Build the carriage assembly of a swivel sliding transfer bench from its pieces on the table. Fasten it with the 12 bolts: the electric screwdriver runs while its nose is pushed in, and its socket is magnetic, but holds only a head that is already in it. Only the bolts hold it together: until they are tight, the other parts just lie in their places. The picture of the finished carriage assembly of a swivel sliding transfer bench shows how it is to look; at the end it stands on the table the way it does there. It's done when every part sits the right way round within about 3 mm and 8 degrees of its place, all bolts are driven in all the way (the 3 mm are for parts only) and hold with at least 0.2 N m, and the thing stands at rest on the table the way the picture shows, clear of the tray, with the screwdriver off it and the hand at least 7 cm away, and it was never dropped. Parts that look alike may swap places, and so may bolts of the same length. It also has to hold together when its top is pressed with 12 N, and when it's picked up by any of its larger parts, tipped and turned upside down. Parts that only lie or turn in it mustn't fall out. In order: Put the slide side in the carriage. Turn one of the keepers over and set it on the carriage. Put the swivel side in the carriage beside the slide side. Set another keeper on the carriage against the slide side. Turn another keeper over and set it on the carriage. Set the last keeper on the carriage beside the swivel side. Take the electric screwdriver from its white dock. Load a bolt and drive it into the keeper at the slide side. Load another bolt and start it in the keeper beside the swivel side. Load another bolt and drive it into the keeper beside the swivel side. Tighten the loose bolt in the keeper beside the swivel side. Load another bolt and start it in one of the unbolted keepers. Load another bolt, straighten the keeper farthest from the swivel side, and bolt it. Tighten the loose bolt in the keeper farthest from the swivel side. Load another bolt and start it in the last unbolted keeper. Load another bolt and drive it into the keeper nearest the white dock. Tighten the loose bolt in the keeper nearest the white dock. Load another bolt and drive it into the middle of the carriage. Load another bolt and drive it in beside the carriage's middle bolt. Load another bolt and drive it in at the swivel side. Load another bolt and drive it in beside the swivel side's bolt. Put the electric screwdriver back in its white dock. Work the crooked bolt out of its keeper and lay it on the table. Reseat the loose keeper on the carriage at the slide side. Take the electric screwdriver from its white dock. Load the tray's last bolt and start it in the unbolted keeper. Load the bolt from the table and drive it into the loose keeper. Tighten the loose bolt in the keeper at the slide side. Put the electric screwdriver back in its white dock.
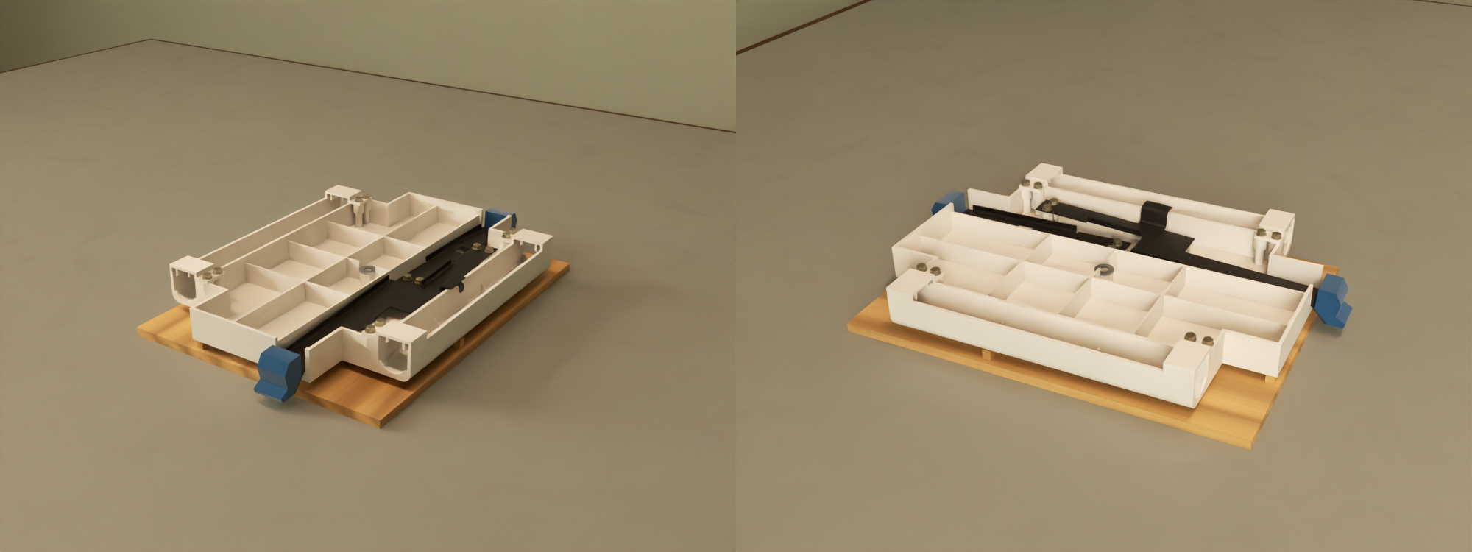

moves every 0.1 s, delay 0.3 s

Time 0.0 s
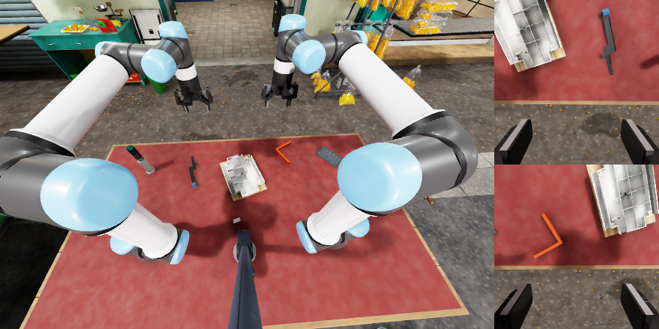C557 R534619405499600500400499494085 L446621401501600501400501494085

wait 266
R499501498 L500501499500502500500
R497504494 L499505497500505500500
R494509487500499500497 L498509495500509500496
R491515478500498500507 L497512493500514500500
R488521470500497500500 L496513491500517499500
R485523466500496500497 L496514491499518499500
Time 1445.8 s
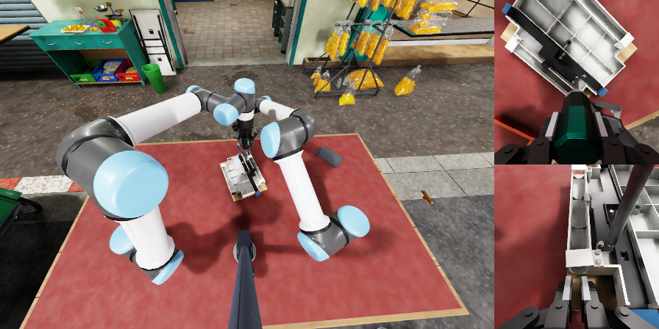C557 R503709407529564429407500463008 L498661392500600497411501545033

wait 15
L500502500
L500503500
L500504500
L500504500
hold
L500504500
hold
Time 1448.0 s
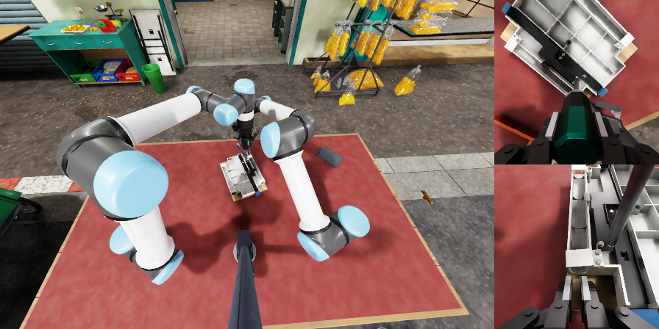C557 R503709407529564429407500463008 L498662392500600498411501545033

hold
L500504500
hold
L500504500
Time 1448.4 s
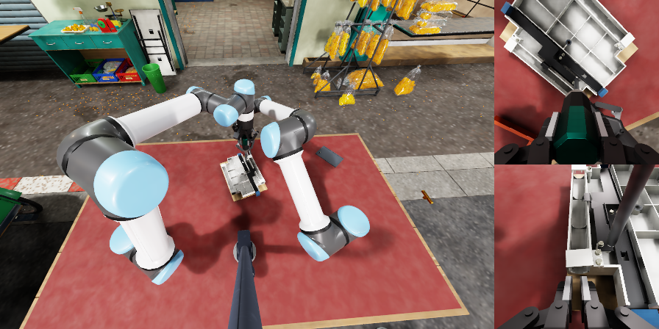C557 R503709407529564429407500463008 L498662392500600498411501545033

L500504500
L500505500
hold
hold
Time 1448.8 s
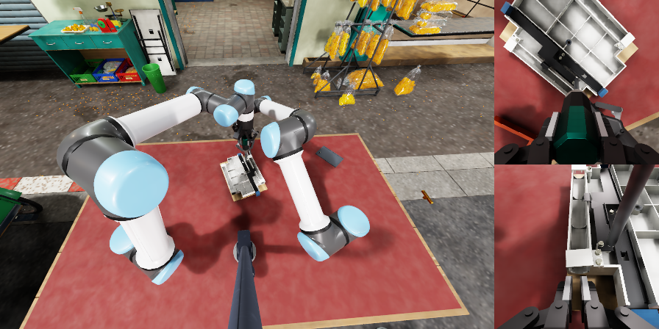C557 R503709407529564429407500463008 L498662392500600498411501545033

hold
hold
hold
L500505500
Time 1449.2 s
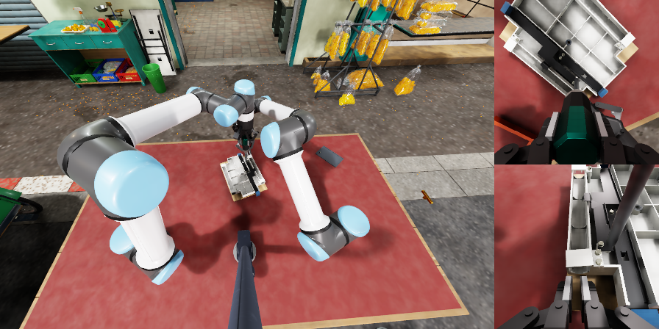C557 R503709407529564429407500463008 L498662392500600498411501545033

hold
hold
hold
hold
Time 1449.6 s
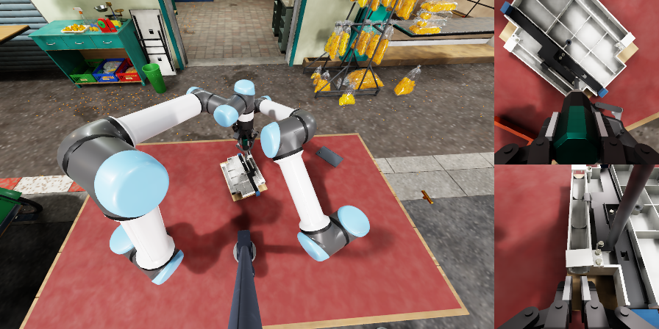C557 R503709407529564429407500463008 L498663392500600498411501545033

hold
L500505500
hold
hold
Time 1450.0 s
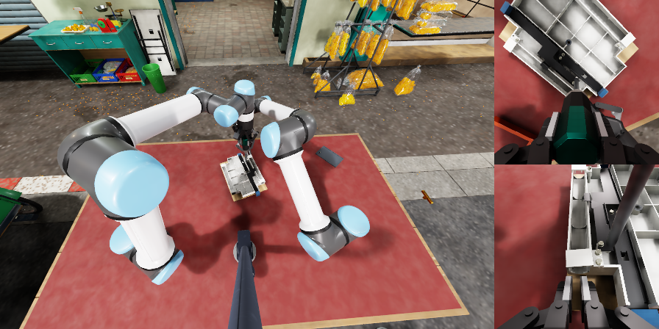C557 R503709407529564429407500463008 L498663392500600498411501545033

hold
hold
L500505500
hold
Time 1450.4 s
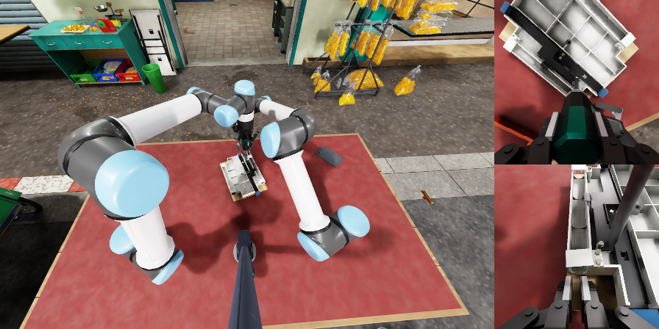C557 R503709407529564429407500463008 L498663392500600498411501545033

hold
hold
L500505500
hold
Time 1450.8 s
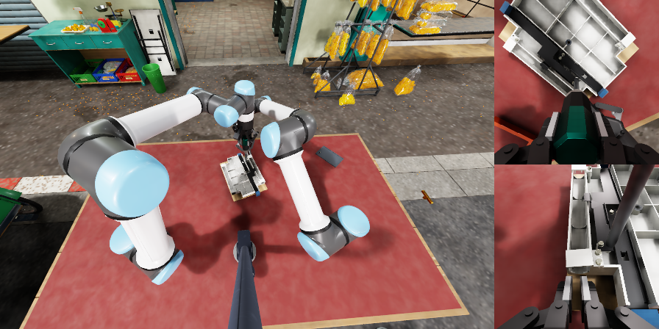C557 R503709407529564429407500463008 L498663392500600498411501545033

hold
hold
hold
hold
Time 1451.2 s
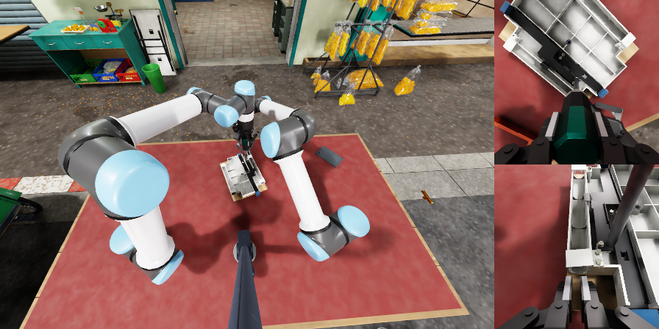C557 R503709407529564429407500463008 L498663392500600498411501545033

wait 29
L500499500
L500492499
L500482499
L499471500
R499503499 L492468502
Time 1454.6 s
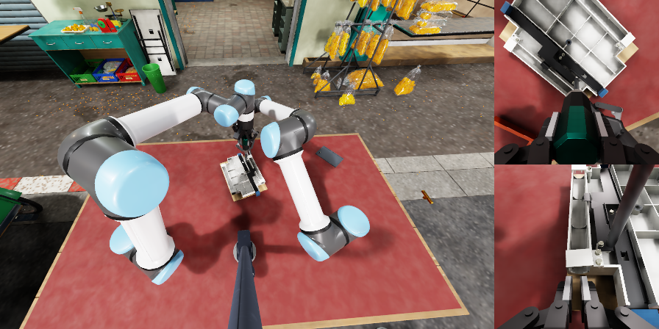C557 R503709407529564429407500463008 L498662392500600498411501545033

R500501499 L481473503
R499497500 L468480504500499500500
R499490500 L456485506
R500478500 L451489506
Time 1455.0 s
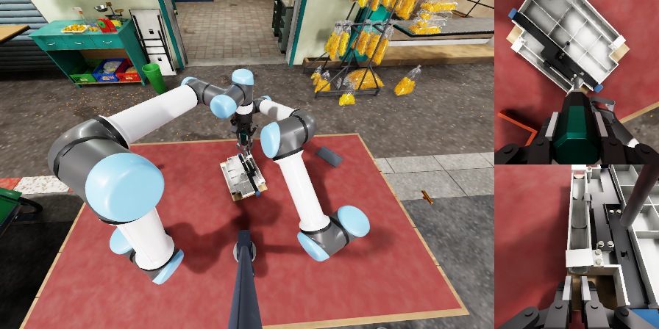C557 R503709407529564429407500463008 L494650392500600498411501545033

R500468499 L451489507
R502464495503500501500 L452490507
R504464489506500502508 L456492506
R507471480510500503500 L465494504
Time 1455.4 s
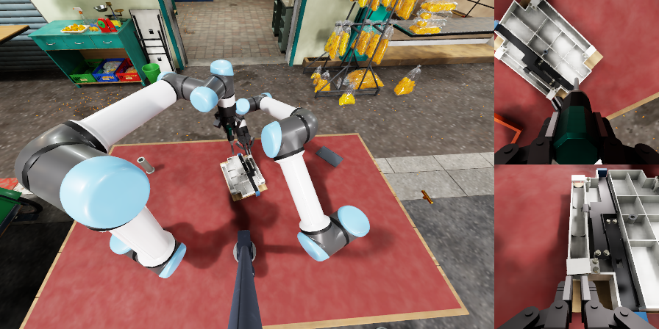C557 R503701406529565429407500463008 L474645395501600498410502545033

R509485472514500504511 L478495503
R511494467516499505500 L489497502
R512496466517499506507
R511498467517499506500 L500499500
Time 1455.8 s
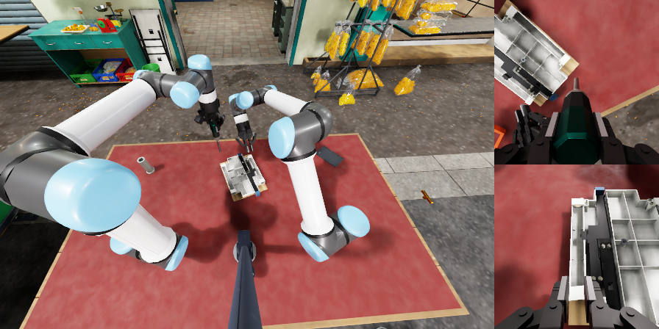C557 R506689396525577441407502463022 L458642397501600498410501545033

R511498466517499506506
R511498467517499505500
R511498467517499505506
R511499467517499506500
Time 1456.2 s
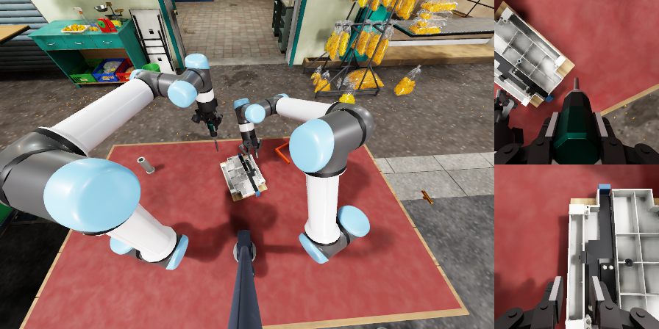C557 R510689383520589460408503462033 L458642397500600498410501545033

R511499467518499506507
R511500467517499505500
R511502468516500505500
R509510477512500504500
